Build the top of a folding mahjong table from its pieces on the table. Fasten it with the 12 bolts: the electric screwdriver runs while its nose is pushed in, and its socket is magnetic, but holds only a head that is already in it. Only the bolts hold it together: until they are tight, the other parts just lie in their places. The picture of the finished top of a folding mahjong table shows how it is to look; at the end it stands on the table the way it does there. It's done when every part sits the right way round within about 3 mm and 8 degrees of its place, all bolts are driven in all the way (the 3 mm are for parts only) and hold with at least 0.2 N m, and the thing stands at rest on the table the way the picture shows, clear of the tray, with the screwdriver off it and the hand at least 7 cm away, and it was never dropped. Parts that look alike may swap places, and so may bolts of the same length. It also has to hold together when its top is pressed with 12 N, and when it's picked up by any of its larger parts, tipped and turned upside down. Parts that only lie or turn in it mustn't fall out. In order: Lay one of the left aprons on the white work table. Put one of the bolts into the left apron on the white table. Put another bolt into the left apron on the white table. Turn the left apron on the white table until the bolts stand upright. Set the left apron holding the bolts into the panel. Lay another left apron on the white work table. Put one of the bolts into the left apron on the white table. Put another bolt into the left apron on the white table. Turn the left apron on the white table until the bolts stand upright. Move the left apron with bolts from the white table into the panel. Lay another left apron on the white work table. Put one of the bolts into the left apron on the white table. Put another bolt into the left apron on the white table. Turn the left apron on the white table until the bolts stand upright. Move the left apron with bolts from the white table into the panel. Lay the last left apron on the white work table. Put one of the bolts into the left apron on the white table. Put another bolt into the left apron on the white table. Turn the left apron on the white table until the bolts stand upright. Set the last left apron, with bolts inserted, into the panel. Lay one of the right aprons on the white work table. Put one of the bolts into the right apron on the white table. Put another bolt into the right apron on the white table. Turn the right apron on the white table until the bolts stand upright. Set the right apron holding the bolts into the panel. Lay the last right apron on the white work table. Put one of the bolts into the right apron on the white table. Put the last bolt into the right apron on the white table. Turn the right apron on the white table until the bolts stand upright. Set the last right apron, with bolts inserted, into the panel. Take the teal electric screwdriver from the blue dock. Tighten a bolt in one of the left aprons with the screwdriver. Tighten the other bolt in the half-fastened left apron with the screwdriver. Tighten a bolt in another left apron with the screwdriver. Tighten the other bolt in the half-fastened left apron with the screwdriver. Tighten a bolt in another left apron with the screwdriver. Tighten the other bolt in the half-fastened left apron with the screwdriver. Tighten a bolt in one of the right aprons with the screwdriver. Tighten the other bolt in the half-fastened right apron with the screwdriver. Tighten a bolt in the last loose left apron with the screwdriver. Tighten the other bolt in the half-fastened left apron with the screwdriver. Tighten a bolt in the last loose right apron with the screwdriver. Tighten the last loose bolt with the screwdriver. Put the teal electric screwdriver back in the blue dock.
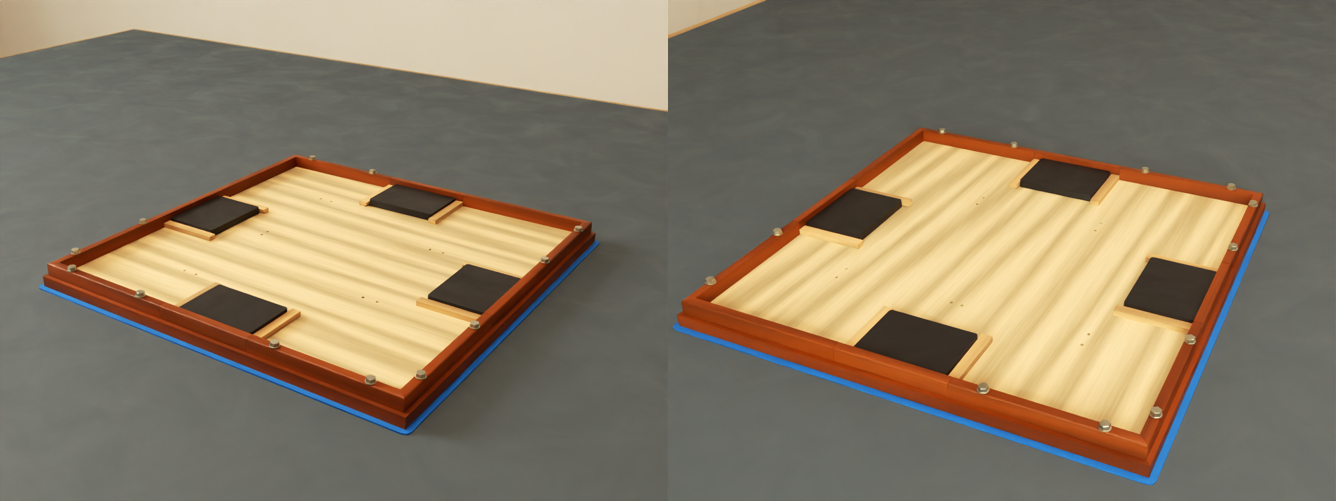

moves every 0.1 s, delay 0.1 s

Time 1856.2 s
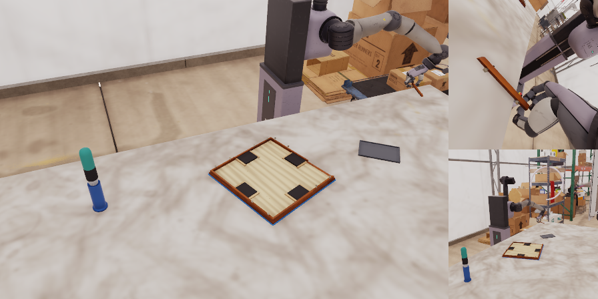C537 R726726680500600501400500496002t515529590i516550591m506537558r492534551e684648691

Rt500498499i500502500r500500503
Rm500501501
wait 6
R499497500
R499492500
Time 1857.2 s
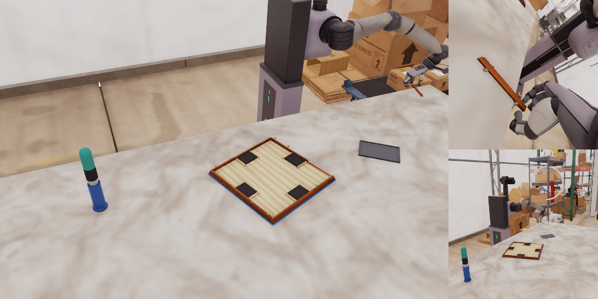C537 R726726680500600501400500496010t514523590i515556592m505537562r492534556e684648691

R499485499
R499478492
R499476484
R499483476
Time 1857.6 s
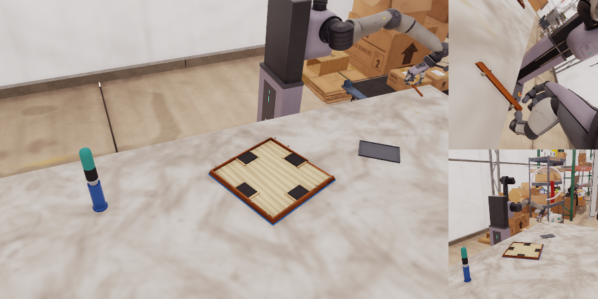C537 R726721678500600501400500496011t514523590i515556592m505537562r492534556e684644691

R500492473
R500498478
R500500487
R499500495
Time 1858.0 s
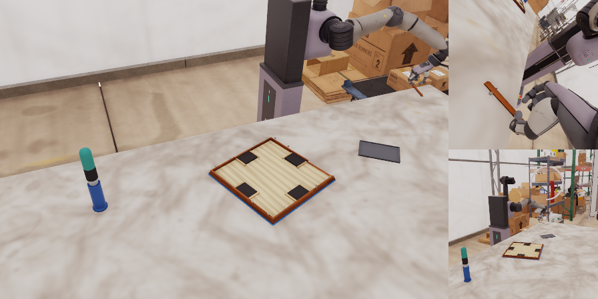C537 R727718670500600501400500496011t514523590i515556592m505537562r492534556e685643688

hold
hold
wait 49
R499499503
R499500507
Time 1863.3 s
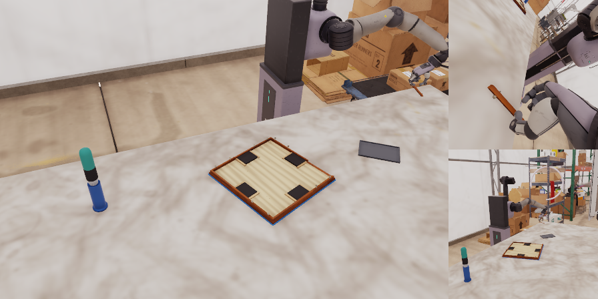C537 R727718669500600501400500496011t514523590i515556592m505537562r492534556e685643688

R499500514
R498501520
R498501524
R498501526499500499500
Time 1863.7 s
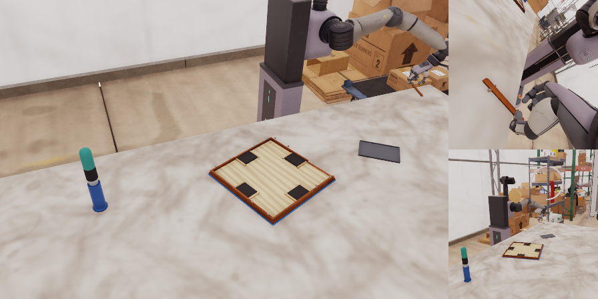C537 R726719674500600501400500496011t514523590i515556592m505537562r492534556e684644690

R498501524
R498501521
R498500516
R499500511
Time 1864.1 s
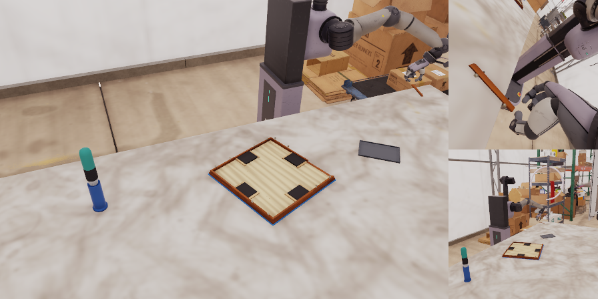C537 R726719682501600500400501496011t514523590i515556592m505537562r492534556e683644693

hold
hold
R499499501
hold
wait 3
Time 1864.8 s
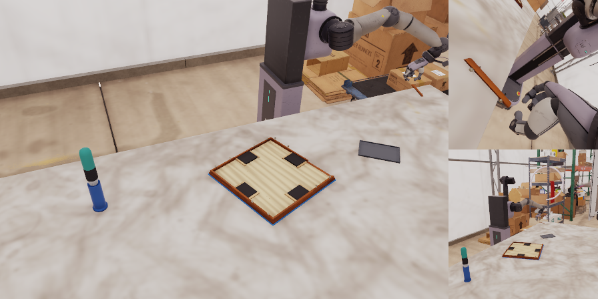C537 R726719684501600500400501496011t514523590i515556592m505537562r492534556e682645694

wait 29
R499499500
R500502496500501500500
R501505491
R502509487
R502511487
R501511491
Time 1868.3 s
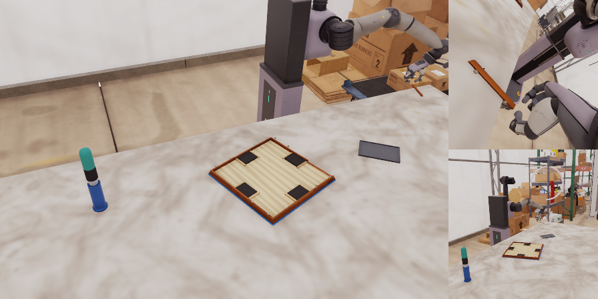C537 R726721682501600500400501497011t514523590i515556592m505537562r492534556e683646692

R500509496
R500506500
R499503501
hold
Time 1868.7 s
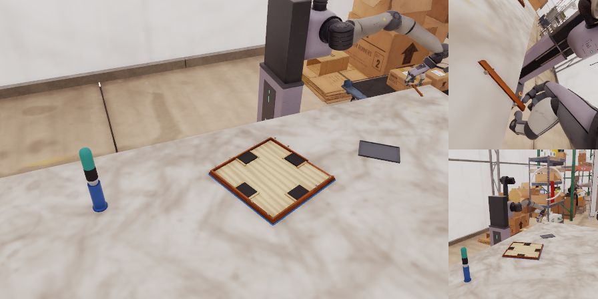C537 R727725679501600500400501497011t514523590i515556592m505537562r492534556e685648691

hold
hold
Rt500504500i500496500
Rt500502499i500498499
Rt501506498i501495498m500500498r500500498
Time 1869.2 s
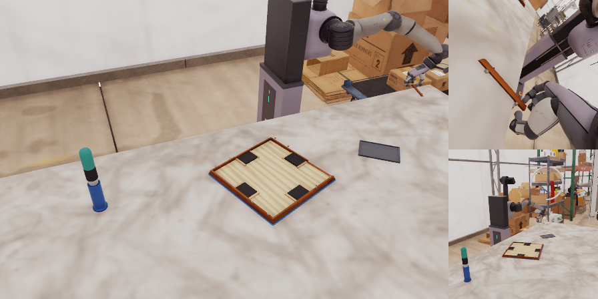C537 R727725679501600500400501497008t514525590i515554592m505537562r492534556e685649691

Rt501508496i501492496m500500497
Rt501508497i501492497r500500497
Rt501506498m500500497
Ri501495499r500500498
